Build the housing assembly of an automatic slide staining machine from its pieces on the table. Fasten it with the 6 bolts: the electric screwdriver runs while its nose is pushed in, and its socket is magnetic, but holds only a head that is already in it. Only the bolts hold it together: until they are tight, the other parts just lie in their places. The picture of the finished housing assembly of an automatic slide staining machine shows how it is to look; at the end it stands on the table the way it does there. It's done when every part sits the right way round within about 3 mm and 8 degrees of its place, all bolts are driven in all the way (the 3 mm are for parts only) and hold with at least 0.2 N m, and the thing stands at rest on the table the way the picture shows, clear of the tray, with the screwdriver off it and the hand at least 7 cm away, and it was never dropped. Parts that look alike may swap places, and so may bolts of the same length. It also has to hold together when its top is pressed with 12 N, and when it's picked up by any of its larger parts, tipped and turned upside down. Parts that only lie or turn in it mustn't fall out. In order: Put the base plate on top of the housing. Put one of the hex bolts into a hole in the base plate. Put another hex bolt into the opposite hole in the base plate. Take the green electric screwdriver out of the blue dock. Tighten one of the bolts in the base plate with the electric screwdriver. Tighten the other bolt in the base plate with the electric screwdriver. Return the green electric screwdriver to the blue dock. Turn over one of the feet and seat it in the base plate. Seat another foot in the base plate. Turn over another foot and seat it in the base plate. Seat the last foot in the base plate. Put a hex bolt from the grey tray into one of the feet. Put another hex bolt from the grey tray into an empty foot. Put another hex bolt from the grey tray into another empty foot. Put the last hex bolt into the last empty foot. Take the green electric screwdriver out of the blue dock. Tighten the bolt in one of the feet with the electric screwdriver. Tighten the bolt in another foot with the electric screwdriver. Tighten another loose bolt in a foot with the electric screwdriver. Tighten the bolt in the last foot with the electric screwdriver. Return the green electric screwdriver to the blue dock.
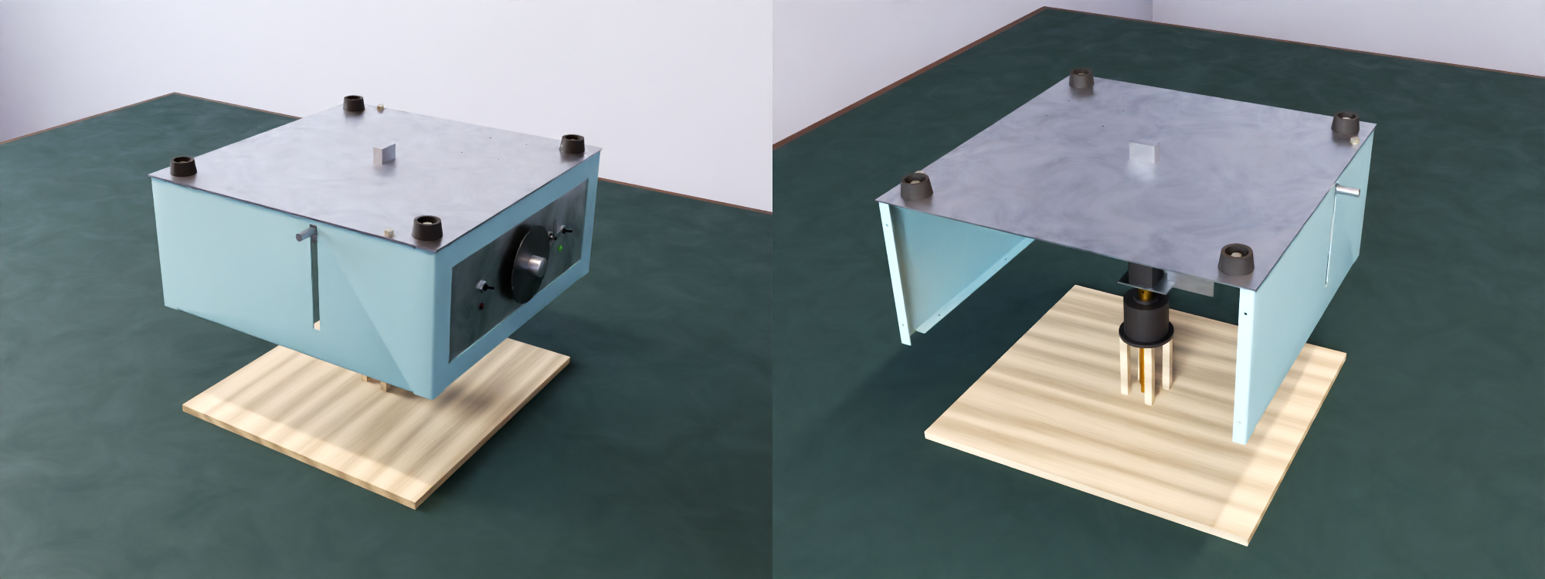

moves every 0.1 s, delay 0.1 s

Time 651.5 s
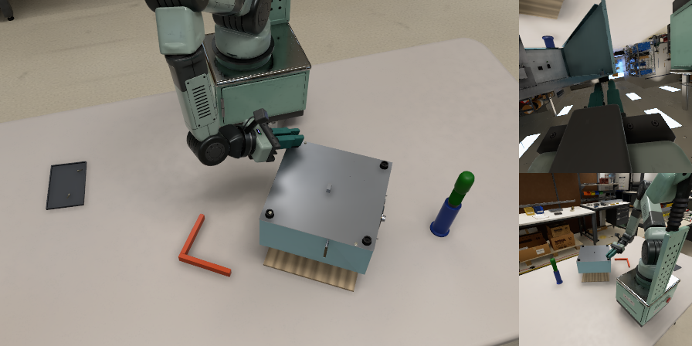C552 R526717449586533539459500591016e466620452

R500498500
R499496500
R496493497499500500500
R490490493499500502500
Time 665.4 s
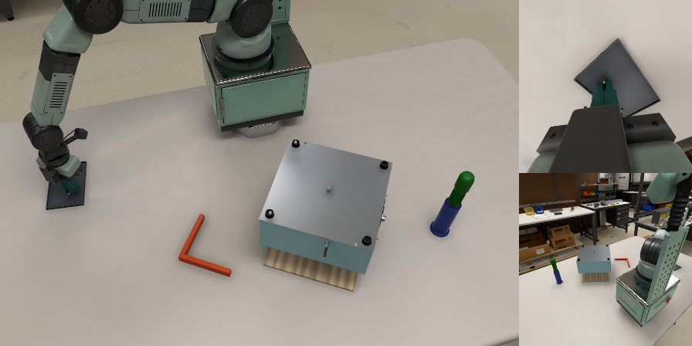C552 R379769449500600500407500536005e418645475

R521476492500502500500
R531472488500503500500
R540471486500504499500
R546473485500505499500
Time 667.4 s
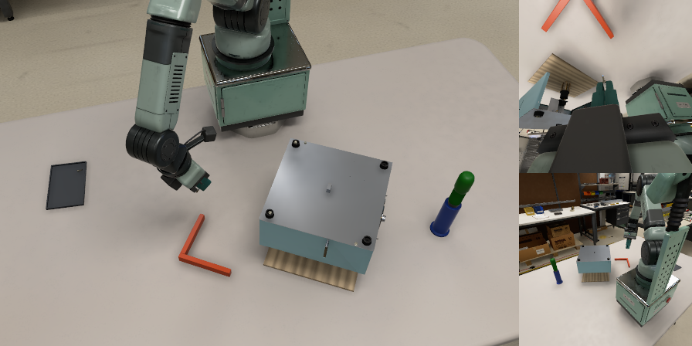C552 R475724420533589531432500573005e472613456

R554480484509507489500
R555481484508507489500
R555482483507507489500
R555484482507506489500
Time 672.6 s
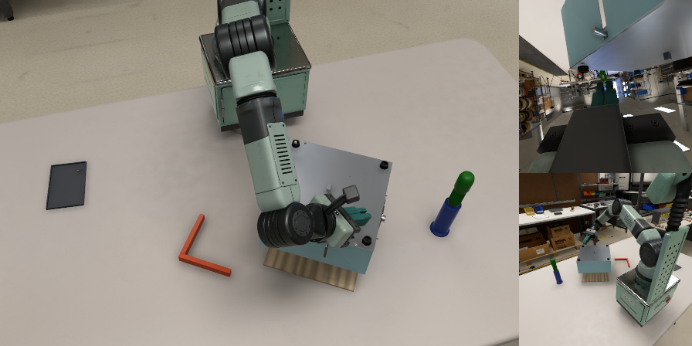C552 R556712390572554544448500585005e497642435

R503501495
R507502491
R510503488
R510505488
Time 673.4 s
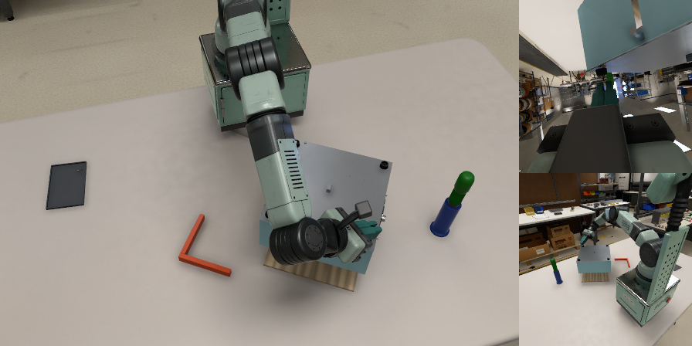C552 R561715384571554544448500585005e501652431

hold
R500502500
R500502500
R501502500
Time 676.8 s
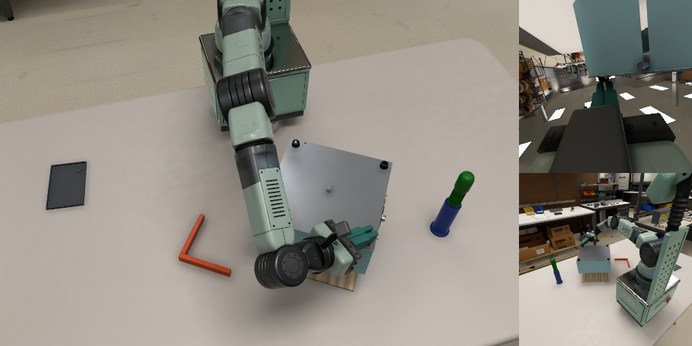C552 R560717383581532549448500585005e497667428

hold
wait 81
R500500500500500500514
R500500500500500500507
hold
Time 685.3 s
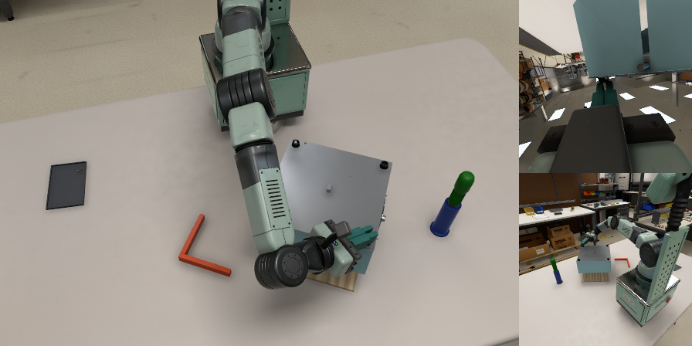C552 R560717383581533549448500585005e497667428

hold
R500499500
R499497500
R496492502
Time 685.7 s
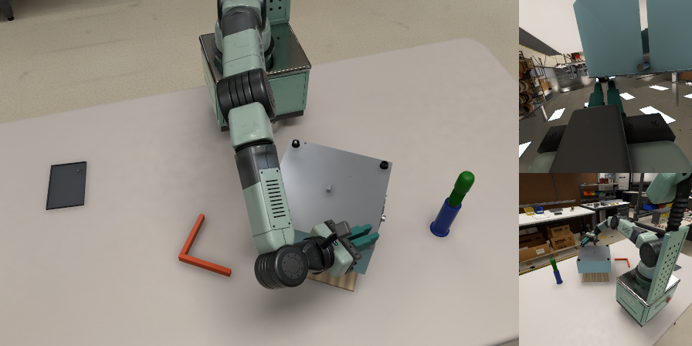C552 R560717383581533549448500585012e497667428

R489488506499500501500
R480484510498500502500
R468483515498501504500
R459486519497502506508
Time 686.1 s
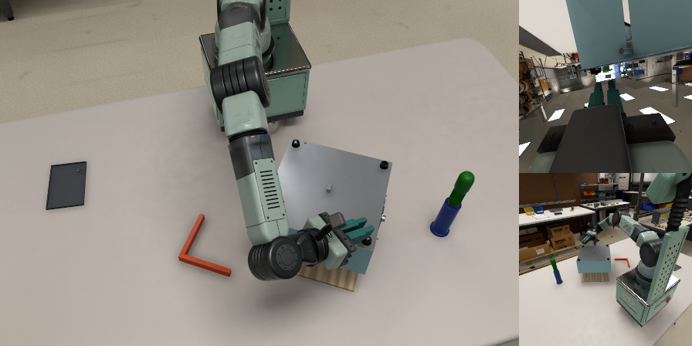C552 R555712385580534549448500585012e493659429

R453492520495505508500
R450497520495508510500
R447499520495512511500
R447501520495516512500
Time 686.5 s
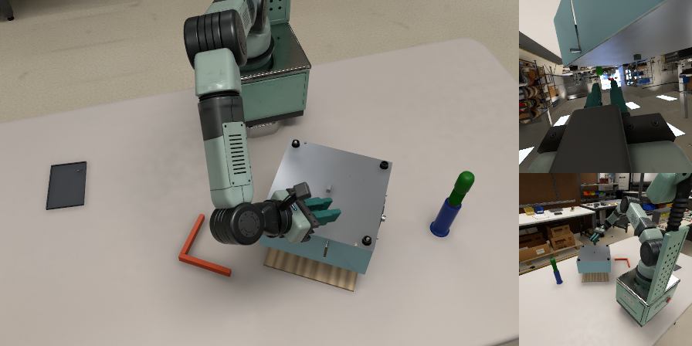C552 R537708393580545541454500589020e482637437

R446504520496520513500
R445507521497522514500
R444510523498524515500
R446511523499525515500
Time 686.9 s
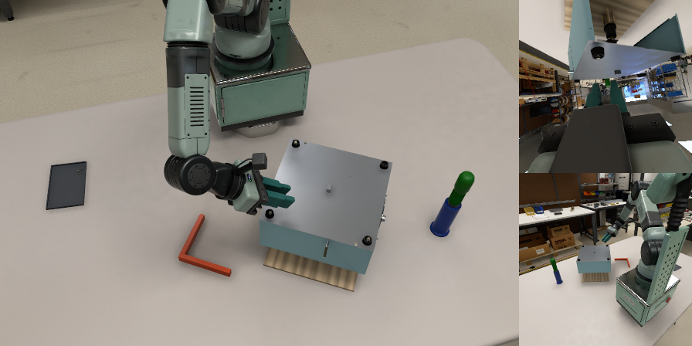C552 R515710401578561516480500598020e473618451

R444513522500527516500
R446515519502528516500
R446517519504531516500
R445518520506532516500
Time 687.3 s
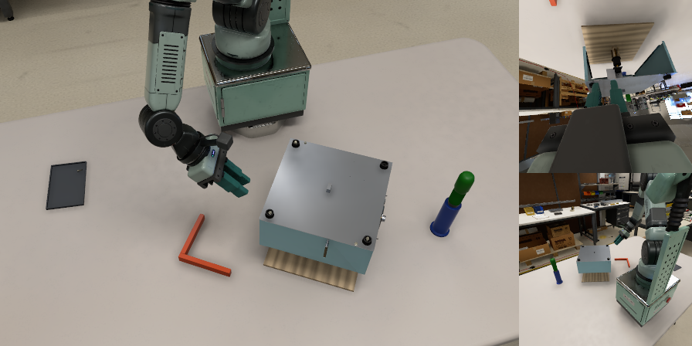C552 R492715410563576489518500598020e471606465

R446517522507532516500
R445517523509534515500
R445517524510535513500
R445518525512535511500
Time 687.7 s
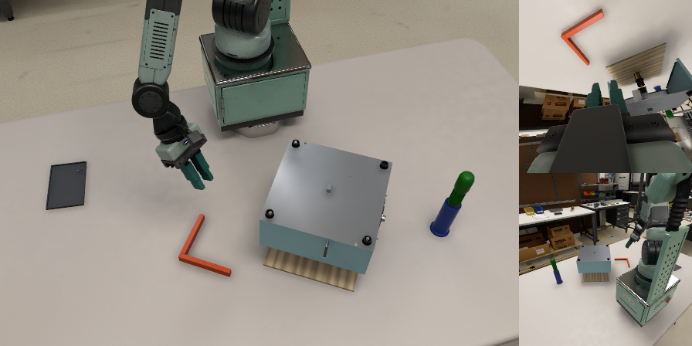C552 R470722419536590473561499579020e472601472

R445519527513536510500
R446519527513536508500
R446518527513535506500
R447518526513535504500
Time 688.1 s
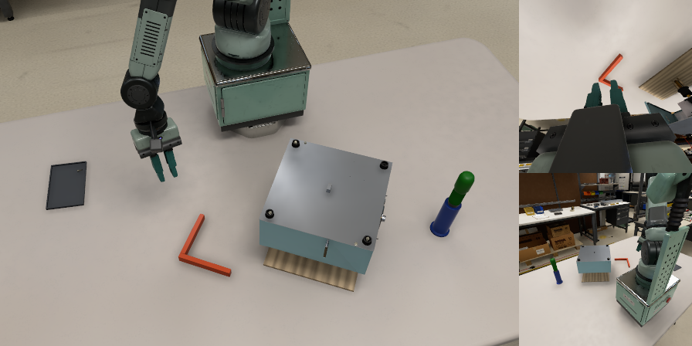C552 R447730430510597478592499539020e472602469

R450518526512534502500
R451518525510533500500
R452518525508532499500
R451519525506532499500
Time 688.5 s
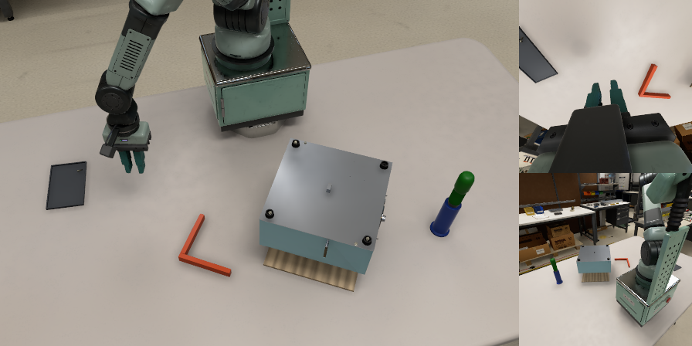C552 R426737441500600493600499491020e470611458

R451518525504530499500
R449518526502529500500
R451518525501527500500
R451520524500526500500
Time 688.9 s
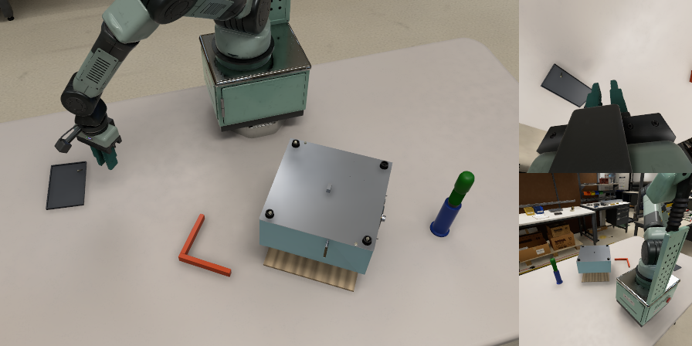C552 R406745452500600499586499449020e459624452

R453522522500523500500
R456525520500519501500
R463525517500515501500
R473521513500510501500
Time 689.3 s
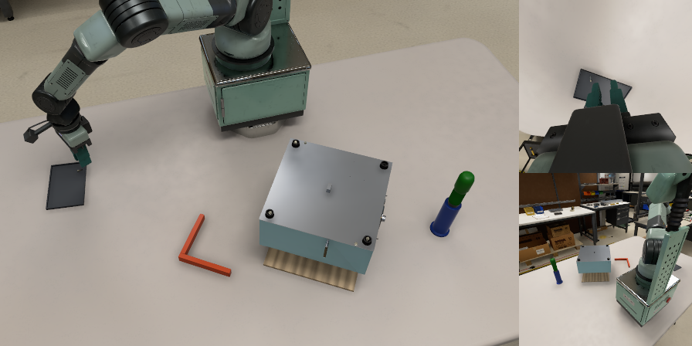C552 R386754461500600500564499423020e443638452

R481517509500506500500
R489511504500503500500
hold
hold
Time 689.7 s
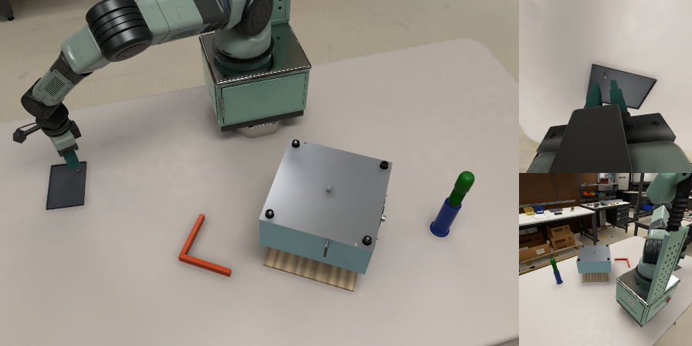C552 R377761465500600500556500417020e435647454

hold
hold
R500500500
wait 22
R500500500500500500490
R499504499
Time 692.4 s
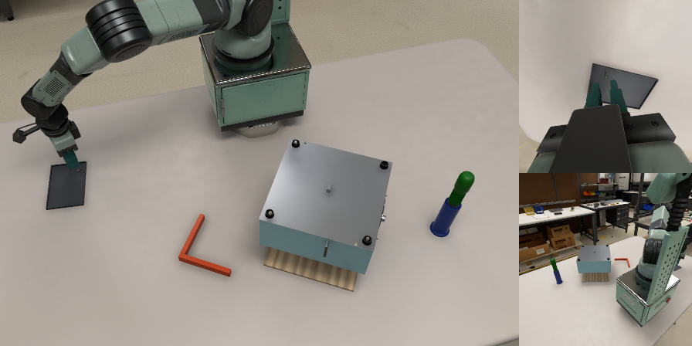C552 R377761465500600500556500417020e435647454

R499509498500499500500
R498514497500498500500
R496518496500498500500
R496517497500498500500
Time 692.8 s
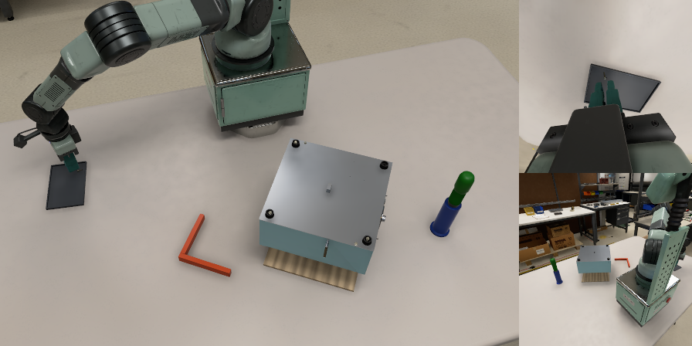C552 R377765464500600500557500418009e434649454

R498513498
R500508499
R500505499
hold
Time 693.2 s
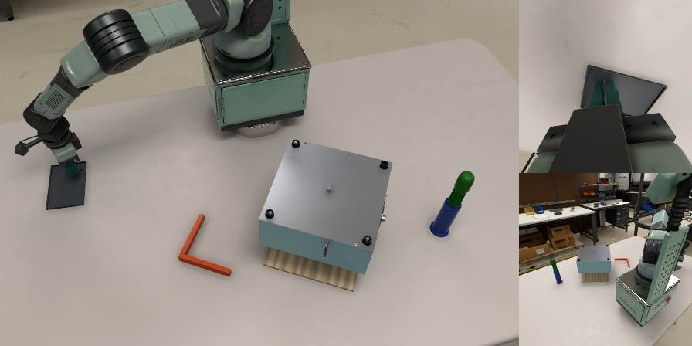C552 R376770463500600500558500419009e433654453

hold
R500500500
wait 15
R500500500500500500490
hold
hold
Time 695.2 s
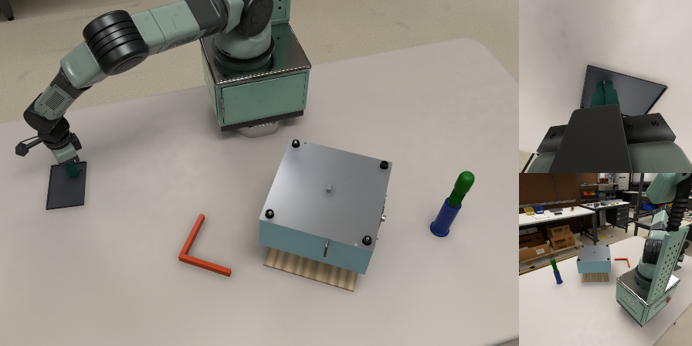C552 R376770463500600500558500419005e432654453

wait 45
R500498500
R501495500
R507488499500498500500
R514481497500495500500
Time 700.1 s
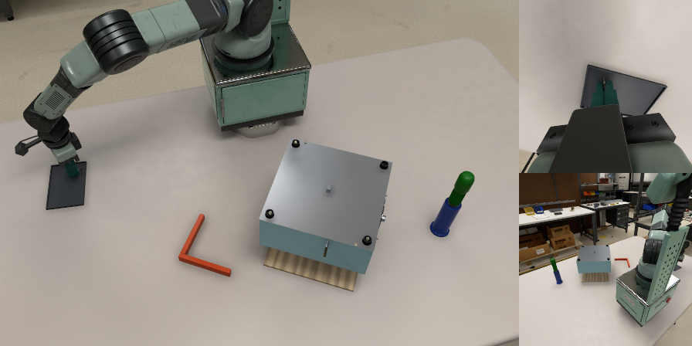C552 R376770463500600500558500419005e433653453

R525474494500490500500
R535471493501485500500
R543472490501479500500
R548475487500475499500
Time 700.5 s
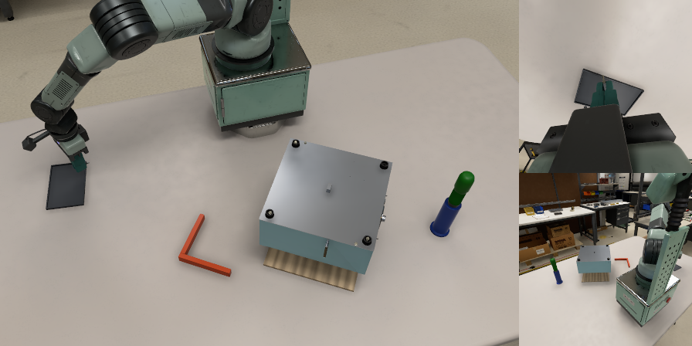C552 R385760461499600500569500427005e440642452

R550478487499472499500
R551479488499470500500
R552479488497468501500
R554480488496467501500
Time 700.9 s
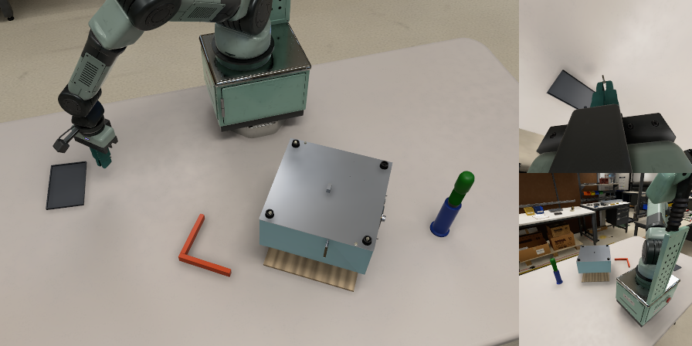C552 R405750456499600499591500459005e453625454

R553480487494466500500
R553481487492464499500
R553481487491463498500
R555481487491463497500
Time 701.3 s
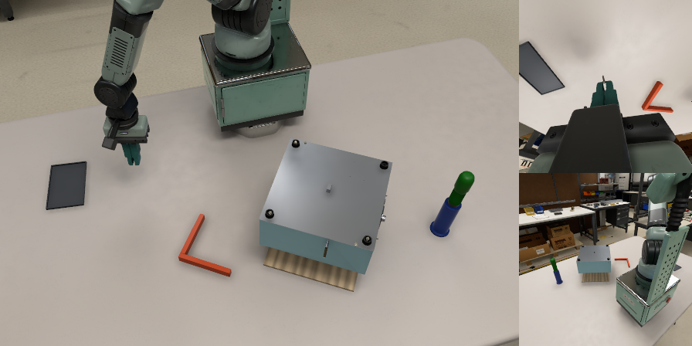C552 R428742451501599490600500507005e461610465

R556482487490462496500
R557482488490461494500
R557482488491460492500
R558482488492460491500
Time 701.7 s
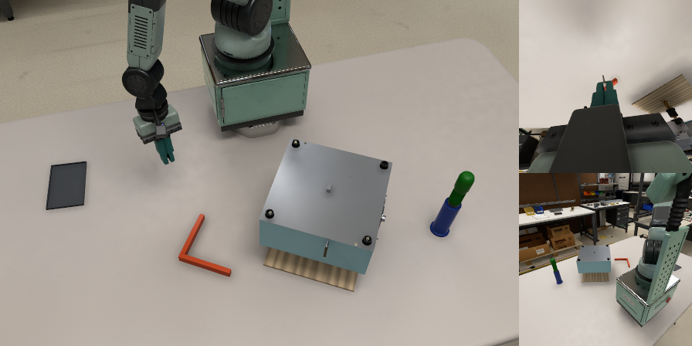C552 R450734446513597480582500557005e463601476

R557482489493462489500
R558482490494462488500
R557482493495462487500
R557481495497463486500e506502493
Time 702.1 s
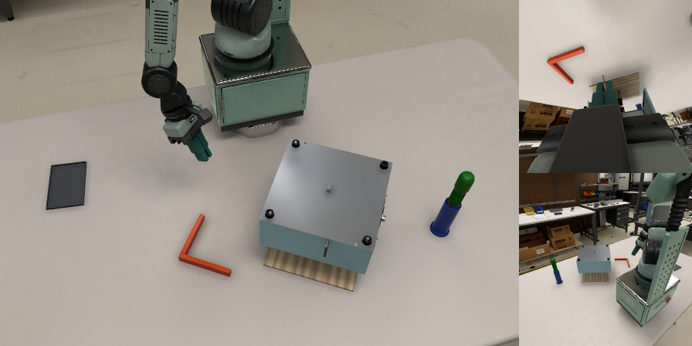C552 R474727441537592484539500592005e468598478

R556482497499465486500
R556483498501466486500
R558484500502467487500
R556485502503470488500
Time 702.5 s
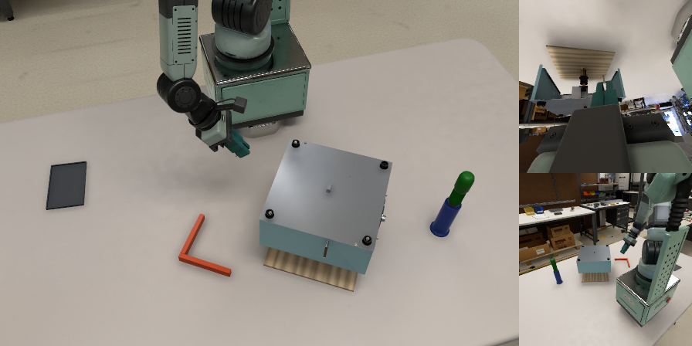C552 R498719440556582507488500599005e472599474

R556486502504472488500
R555488501505475489500
R556490501506478490500
R556492501506482491500
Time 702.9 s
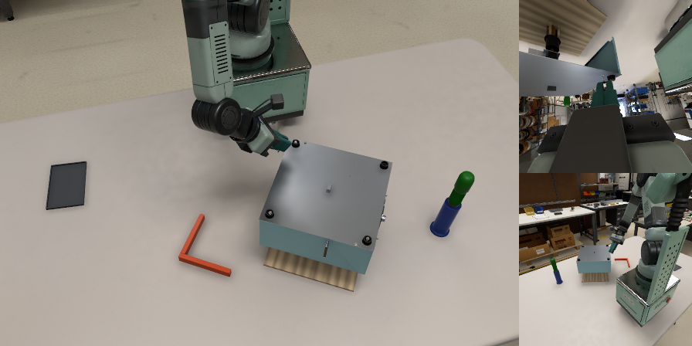C552 R521713441560571535449500586005e479604465

R556495500506487493500
R557497499506492493500
R559500498505496494500
R558501497504499495500
